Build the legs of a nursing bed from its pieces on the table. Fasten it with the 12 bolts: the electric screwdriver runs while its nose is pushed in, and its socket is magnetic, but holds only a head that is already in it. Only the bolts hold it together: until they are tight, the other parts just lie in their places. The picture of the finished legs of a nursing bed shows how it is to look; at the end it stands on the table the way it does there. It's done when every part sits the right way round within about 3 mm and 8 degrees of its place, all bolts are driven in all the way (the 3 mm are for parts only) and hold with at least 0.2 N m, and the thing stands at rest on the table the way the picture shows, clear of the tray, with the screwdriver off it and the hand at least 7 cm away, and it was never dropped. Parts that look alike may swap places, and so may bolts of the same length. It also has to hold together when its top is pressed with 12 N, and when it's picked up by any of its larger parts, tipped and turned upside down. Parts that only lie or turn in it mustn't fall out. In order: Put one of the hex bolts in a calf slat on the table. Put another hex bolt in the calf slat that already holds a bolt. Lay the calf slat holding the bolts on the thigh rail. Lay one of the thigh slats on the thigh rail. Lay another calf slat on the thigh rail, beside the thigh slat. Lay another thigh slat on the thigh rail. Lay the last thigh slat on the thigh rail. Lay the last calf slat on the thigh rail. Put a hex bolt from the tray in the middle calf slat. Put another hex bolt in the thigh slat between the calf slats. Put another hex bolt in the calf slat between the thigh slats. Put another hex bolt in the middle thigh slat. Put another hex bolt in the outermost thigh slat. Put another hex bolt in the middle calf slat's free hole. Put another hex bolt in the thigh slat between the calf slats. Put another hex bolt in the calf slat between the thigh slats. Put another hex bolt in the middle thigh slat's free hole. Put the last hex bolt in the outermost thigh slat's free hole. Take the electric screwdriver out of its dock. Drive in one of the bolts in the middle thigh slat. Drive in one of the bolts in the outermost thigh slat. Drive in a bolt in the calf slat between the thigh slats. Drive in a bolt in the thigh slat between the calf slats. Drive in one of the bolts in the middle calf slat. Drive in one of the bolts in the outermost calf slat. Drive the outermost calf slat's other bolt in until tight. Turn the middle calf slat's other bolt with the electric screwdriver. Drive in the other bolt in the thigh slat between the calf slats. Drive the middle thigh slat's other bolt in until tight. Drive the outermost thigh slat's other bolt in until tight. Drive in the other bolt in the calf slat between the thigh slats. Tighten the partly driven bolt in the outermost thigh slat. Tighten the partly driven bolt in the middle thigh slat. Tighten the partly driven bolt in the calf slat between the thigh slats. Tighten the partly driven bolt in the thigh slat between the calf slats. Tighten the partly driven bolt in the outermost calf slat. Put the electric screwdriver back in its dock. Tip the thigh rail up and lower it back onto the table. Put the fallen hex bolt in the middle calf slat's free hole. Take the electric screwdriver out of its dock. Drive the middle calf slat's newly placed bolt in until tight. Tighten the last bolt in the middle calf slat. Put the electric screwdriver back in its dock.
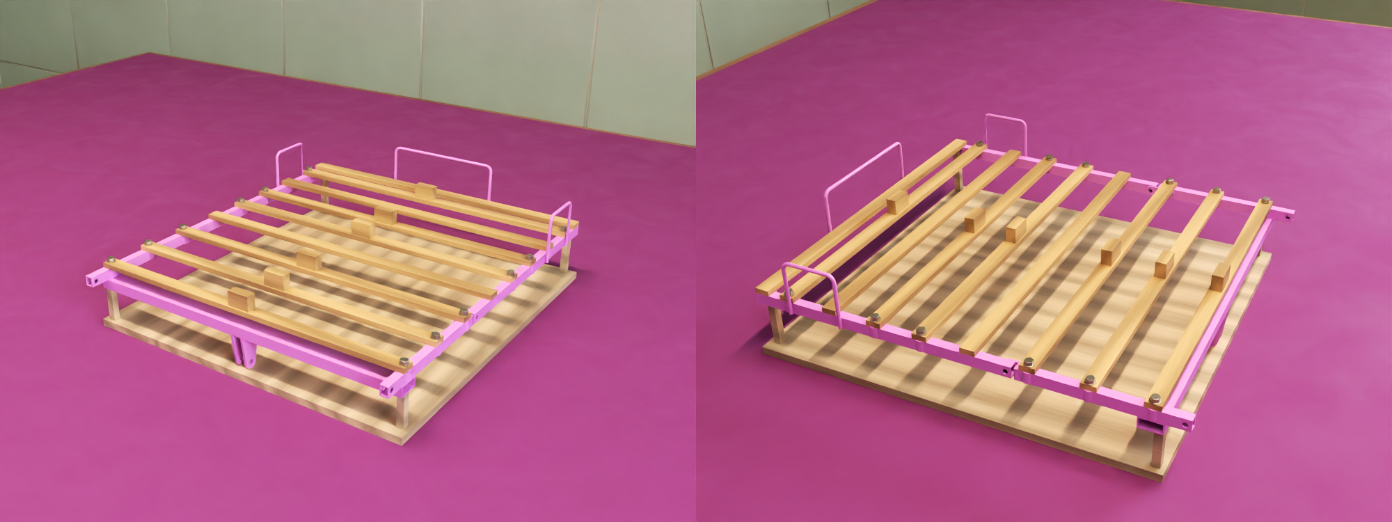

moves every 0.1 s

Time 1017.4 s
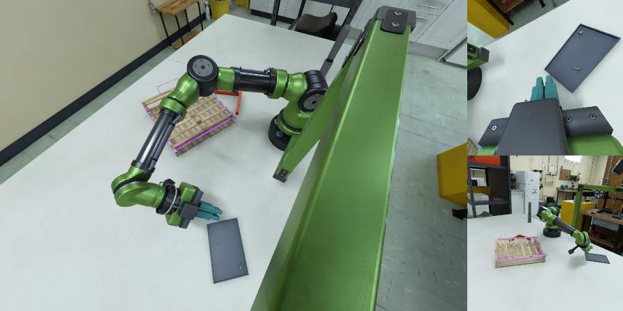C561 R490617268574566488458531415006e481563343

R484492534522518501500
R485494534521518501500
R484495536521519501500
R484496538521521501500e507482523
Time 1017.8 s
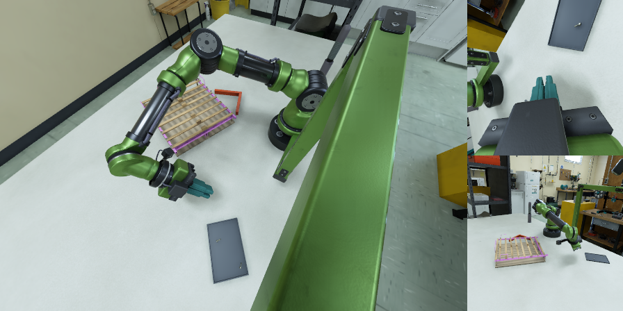C561 R483614283570571489437553443006e484553352

R485496539521522501500
R486495540521522500500
R487495540521523500500
R488496540520524500500
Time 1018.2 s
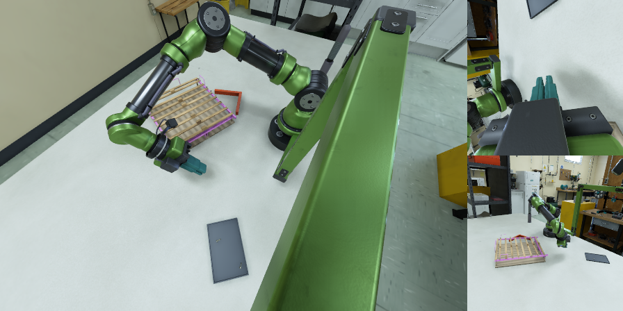C561 R477612302564576489423564492006e488545362

R489496541520524500500e514484521
R490495543519524499500
R492495543519525499500
R494495543518526500500
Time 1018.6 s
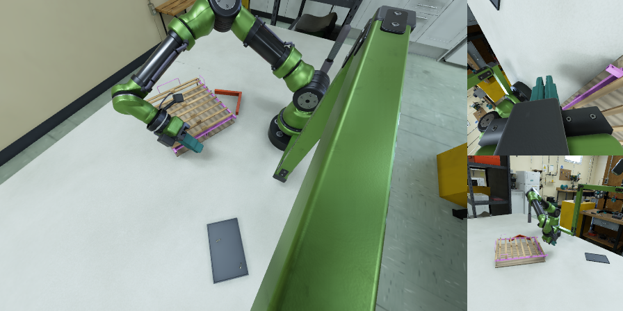C561 R473610317561578487428561532006e494538371

R496496542517526500500
R498497542517526499500
R500498542516526499500
R501498542515526499500
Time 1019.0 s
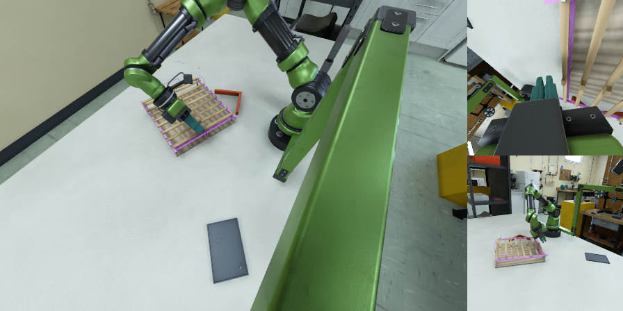C561 R472609338555582484452547574006e503530377

R502498541515527499500e521487513
R504498540515527499500
R505499540514528499500
R507500540513528499500
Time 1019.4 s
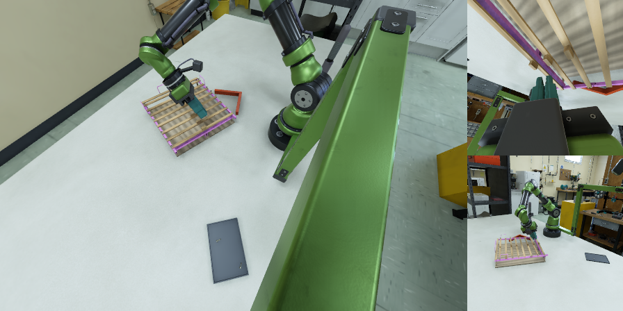C561 R474608355548585480488529595006e512524382

R509500538512527499500
R510500535511527499500
R511501534511528499500
R513503535511528499500
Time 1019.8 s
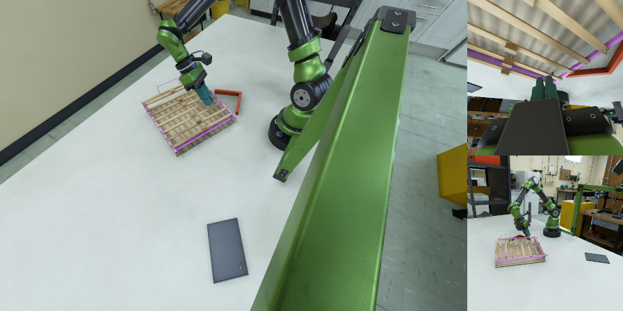C561 R478608368541588476523515596006e521519384

R514504534510527499500
R513505531509526499500e517494505
R510509523507520499500
R507514515504512499500
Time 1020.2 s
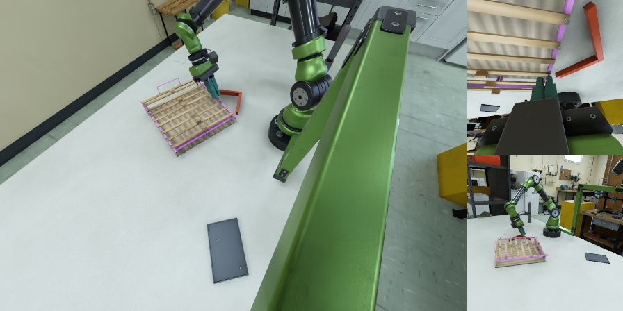C561 R483612382533591474558502581006e528516385

R503513507502506499500
R500510502
hold
R500502500
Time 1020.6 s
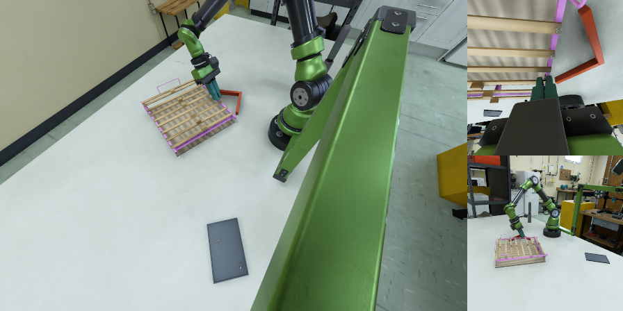C561 R484615383533591474561501579006e527517387

hold
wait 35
R501500500500500501500
R502501499
R502502497
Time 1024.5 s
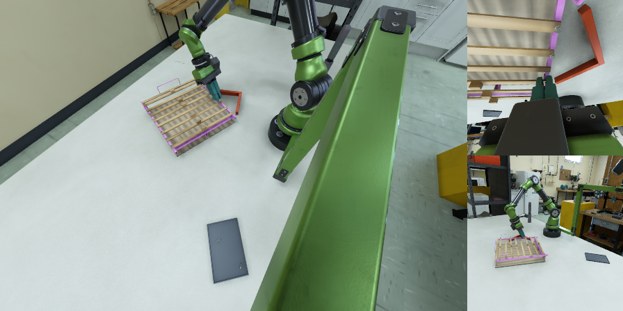C561 R484616383532591474561501579006e528517387

R502502497
R501502498
R501502499
R500502499
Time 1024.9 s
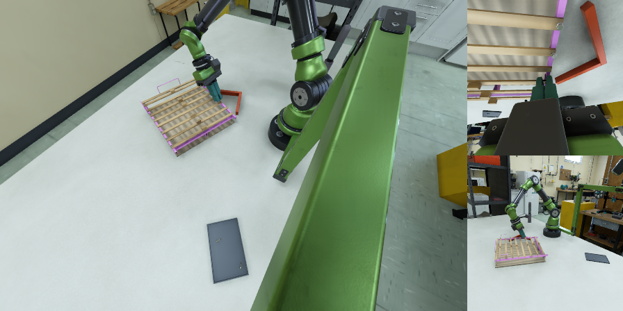C561 R485616382532591474561501579006e528517387

R500502500
hold
R501503500
hold
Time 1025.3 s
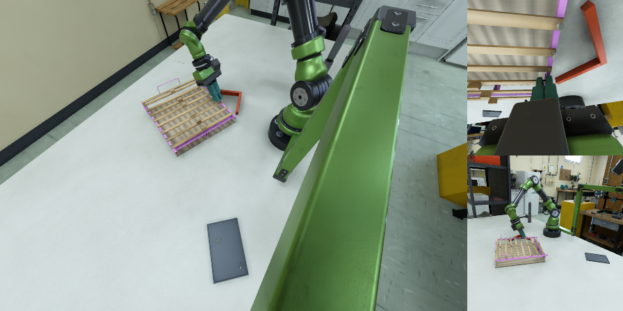C561 R485616382532591474561501579006e528517387

hold
hold
hold
hold
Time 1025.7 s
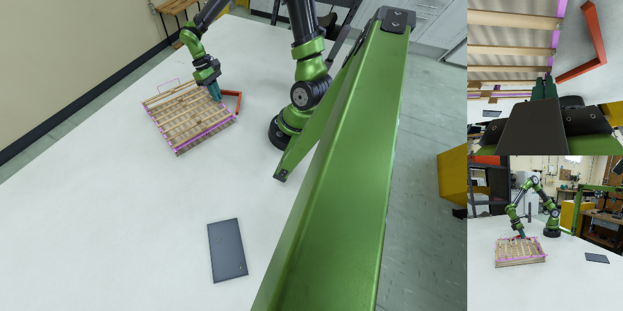C561 R485616382532591474561501579006e528517387

hold
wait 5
R501502500
R500501500
R501501500
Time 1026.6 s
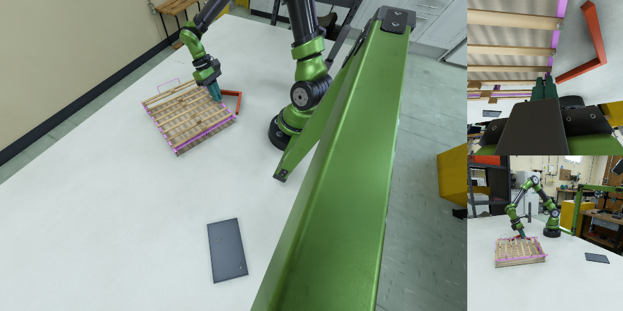C561 R485616382532591474561501579006e528517387

R502500500
hold
R500500500
R499501500
hold
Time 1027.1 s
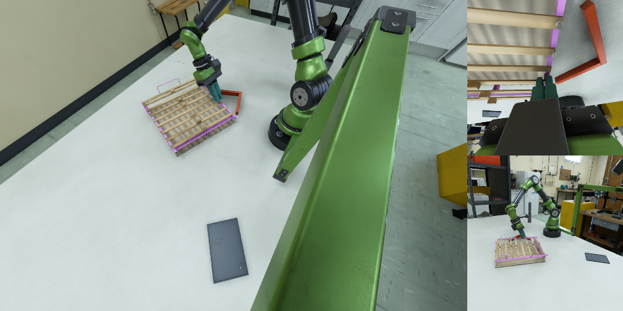C561 R485616382532591474561501579006e528517387

R500501500
hold
hold
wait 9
R501501500
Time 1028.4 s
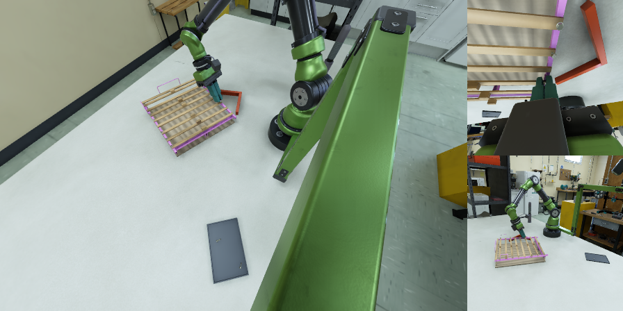C561 R485617382532591474561501579006e528517387

R501501499500500500505
hold
hold
hold
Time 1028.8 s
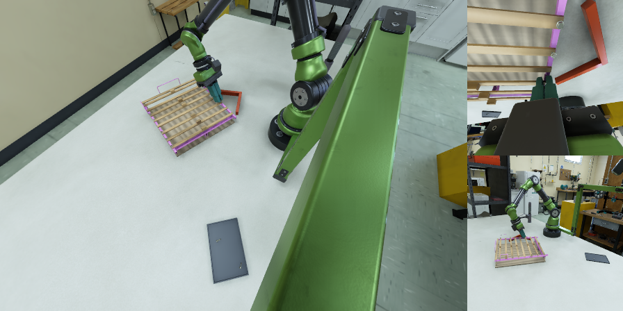C561 R485617381532591474561501579006e528517387

hold
hold
hold
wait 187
R500499500
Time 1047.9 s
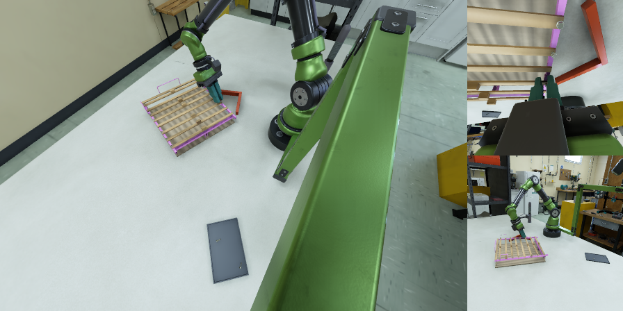C561 R485617381532591474561501579011e528517387

R500496500500499500500
R498492498500496501500
R493490493501489502500
R487489487502481503500
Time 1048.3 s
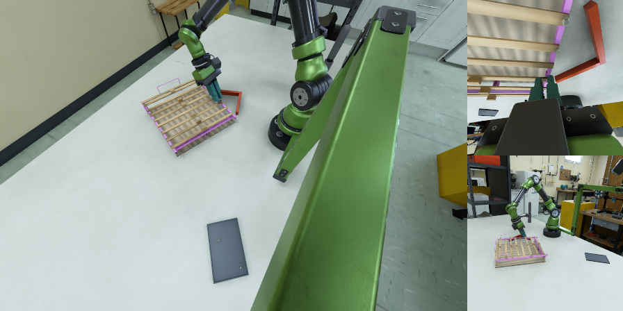C561 R484614380533592477555502584011e528516385

R483491481502474504500
R481494478502471504500
R481496476502469505500
R481496476501469505500
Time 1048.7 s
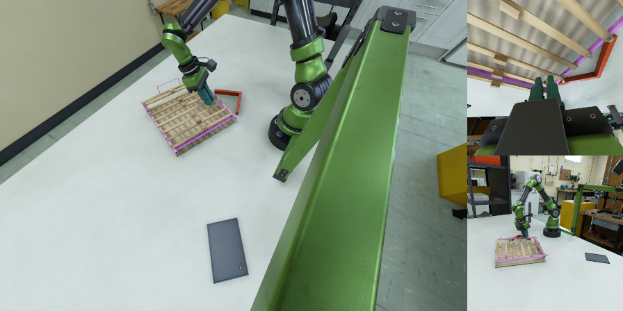C561 R477611373533594491522501597011e523515379

R482497474500468505500
R483499473500468505500e491502492
R485500472499469505500
R486499471498469505500
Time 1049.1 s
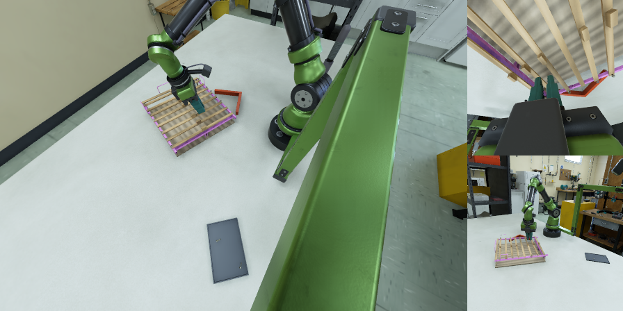C561 R469610360526596507470501595011e519516375

R487499470498469505500
R488500469498469505500
R489501468497469504500
R491501466496468504500
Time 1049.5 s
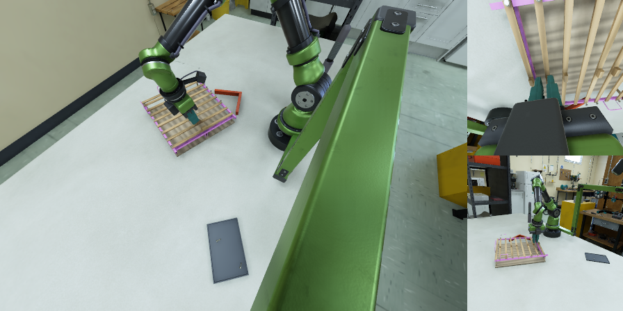C561 R464610347514598514430500572011e516516371

R493501465496468504500e493504496
R495501465496469503500
R495501464495469502500
R496501464495469502500
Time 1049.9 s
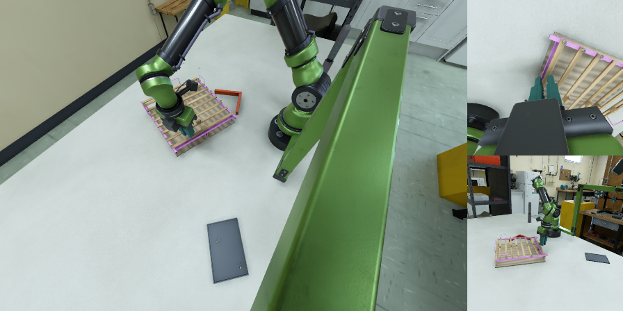C561 R461611332504599512405500532011e512517369

R497501464495470501500
R499501464495471501500
R501502463495471500500
R503502461495469500500
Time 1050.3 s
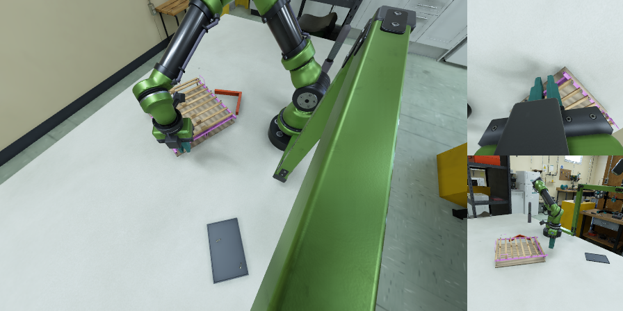C561 R461611316500600505401500488011e508520366

R505502460495469499500e484513493
R507501460495469498500
R508502462496469498500
R509502462496469498500
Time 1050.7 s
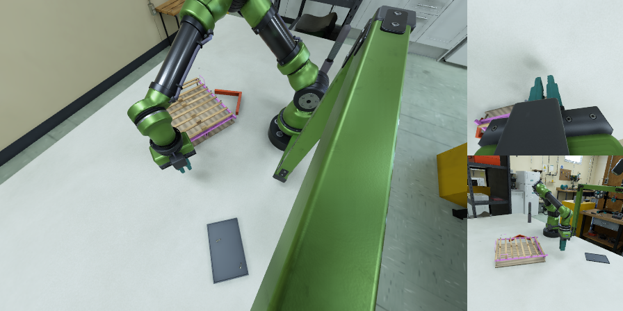C561 R464612300501600499416500445011e501526362

R512503462496469497500
R514504462496468496500
R516504463497468496500e484517480
R518504463497468496500
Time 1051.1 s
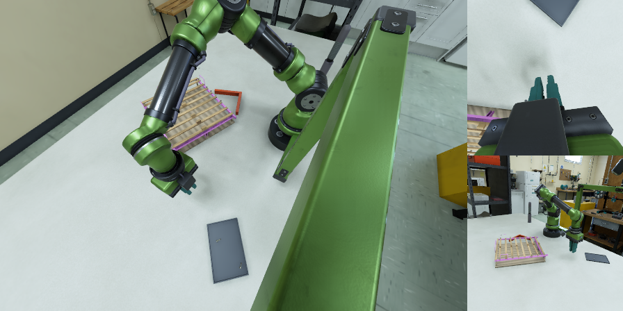C561 R469614283508600496450501413011e494532353

R520505463498469496500
R522506464498469495500
R523506465499469495500
R523507466500468495500
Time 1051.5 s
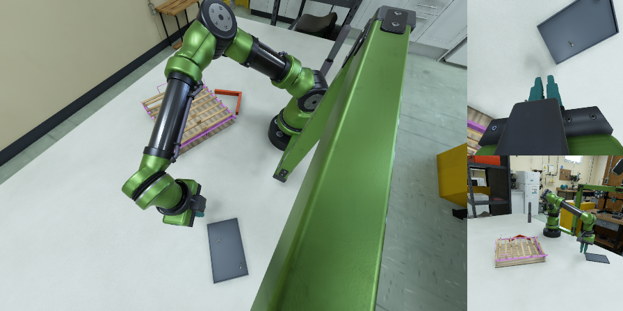C561 R477616270516599499489501401011e490538340

R525508467500468495500
R525510469500470495500
R523513474501475496500e502517466
R518515480501480498500
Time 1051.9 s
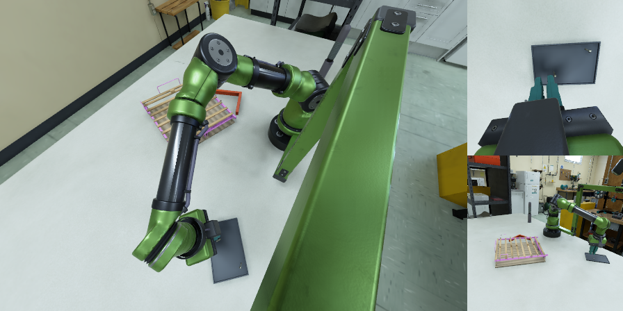C561 R488619256522597508533501406011e491545323

R511514488500488499500
R504510495
R501506499
hold
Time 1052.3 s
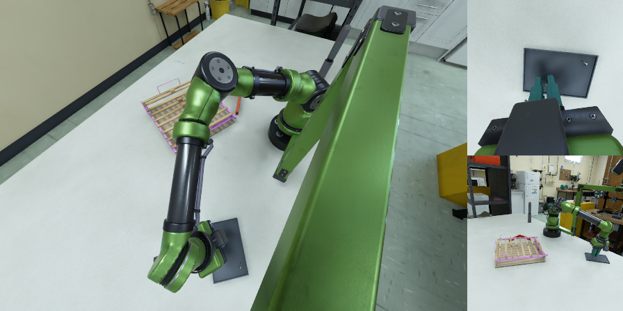C561 R492625252522597512547501412011e491548319

hold
hold
hold
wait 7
R500502500
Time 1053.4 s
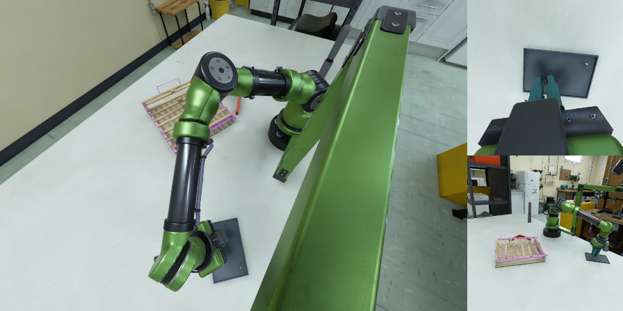C561 R492625252522597512546500411011e491548319

R500504500500499499500
R500506500
R500507501500499499500
R500507501
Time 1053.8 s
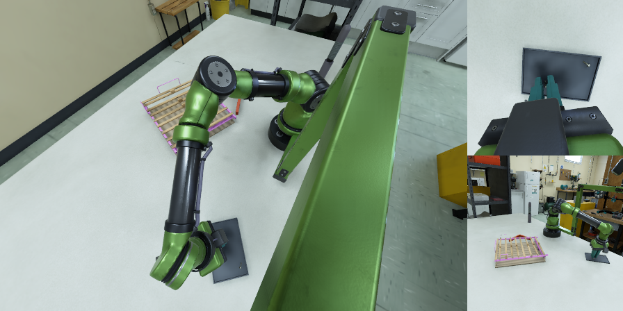C561 R492627252523597512548500412011e491549319

R500506501
R500504500
R500503500
hold
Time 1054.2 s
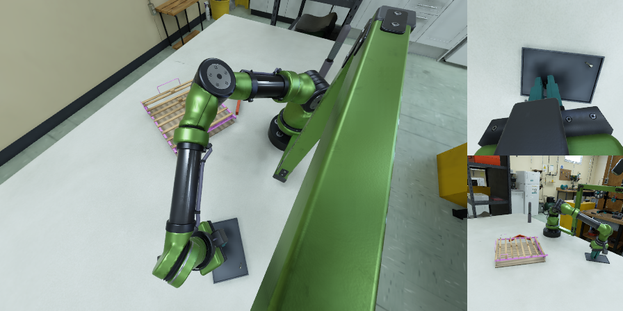C561 R492629252523597512548500412011e490550319

R500501501
R500500501500500500497
hold
hold
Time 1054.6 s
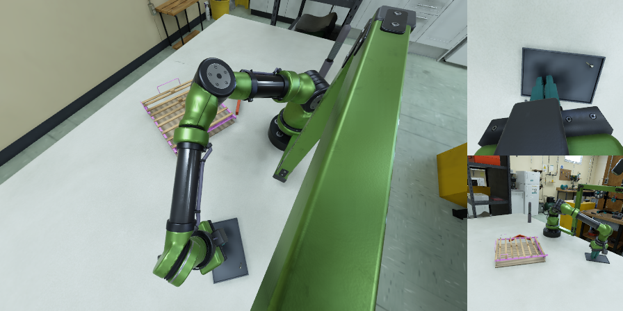C561 R492629252523597512548500412007e490550319

R500500500500500500497
hold
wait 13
R500497501
R501493501500502500500
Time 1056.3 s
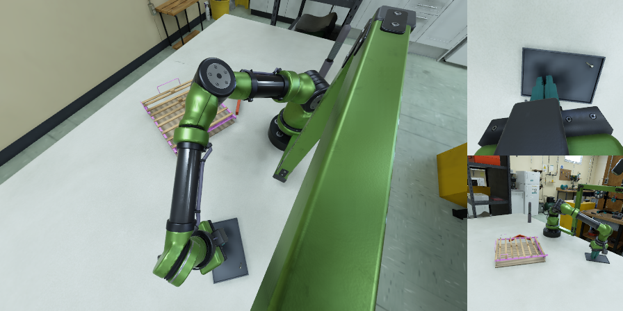C561 R492629253523597512548500412006e490550319

R504490502500507500500
R507489504500513500500
R511491507500520500500e496493518
R513494508500525500500
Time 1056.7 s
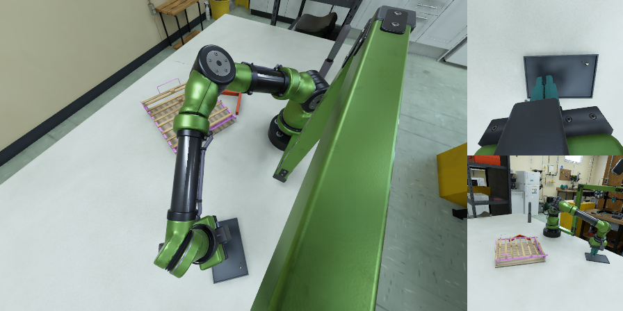C561 R495625254524597508531500405006e490547324

R514497509501528500500
R514499509501528499500
R512502508500524499500
R509504506500520500500
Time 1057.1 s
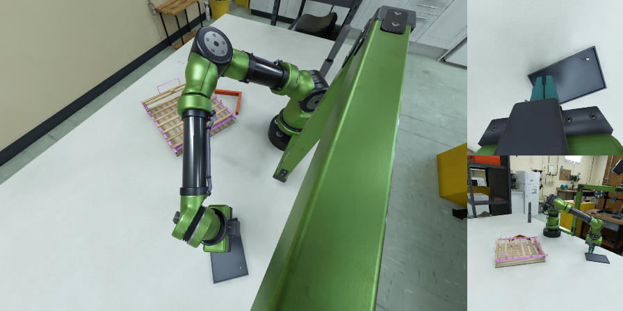C561 R500624258526597498493500400006e489544333

R506505503500513500500
R504505502500507499500e497504505
R501505501
R500504501
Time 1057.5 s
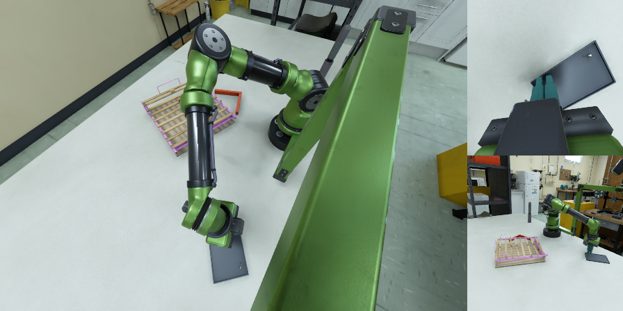C561 R502626259526596495480500402006e488544335

R500504500
R500505500
R500506500500500501500
R500505500
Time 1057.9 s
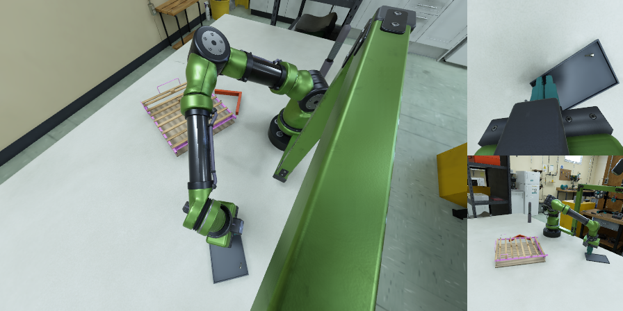C561 R502628259526596495480500402006e488545335

hold
R500501499500500500505
hold
hold
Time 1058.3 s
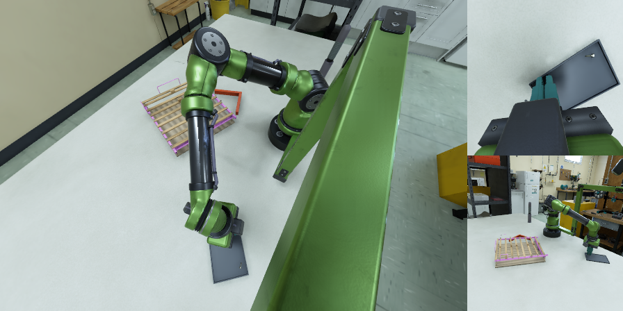C561 R502629259525597495480500402006e488545334

hold
hold
hold
hold
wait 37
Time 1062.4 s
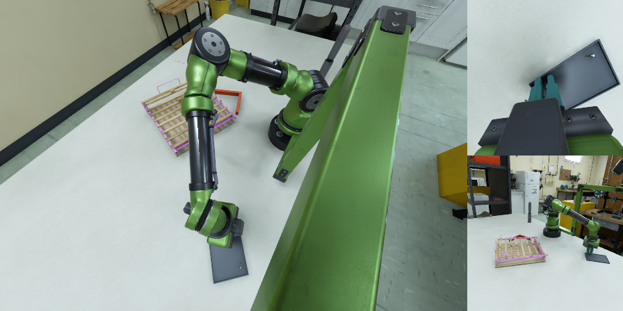C561 R502629259525597495480500402011e488545334

R500500500500500499500
R500498500500500498500
R500495500499500495500
R500492500497500488500
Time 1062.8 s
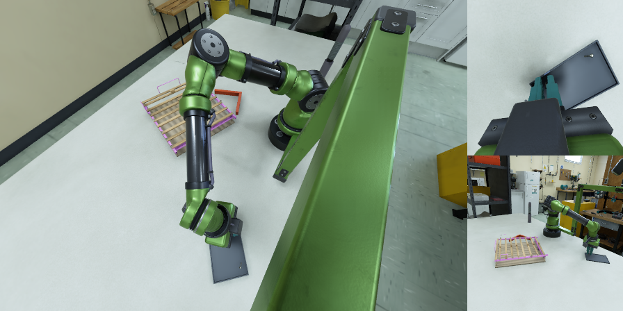C561 R502628259528596494480500402011e487546335

R500491500496500481500
R499492501495500475500
R499493500494500473500
R498494500494500472500
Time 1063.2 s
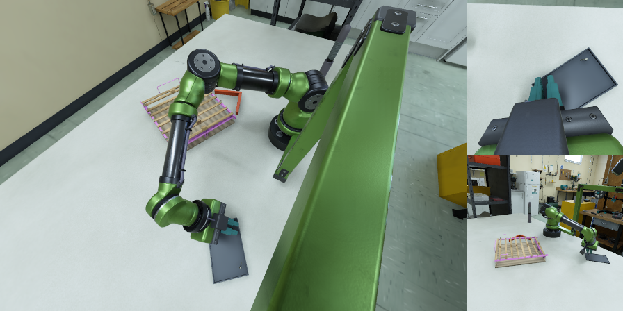C561 R502625259558580488480500402011e483558339

R499494500494500473500e492539503
R499496501496500480500
R499498500497500488500
R499499500499500494500
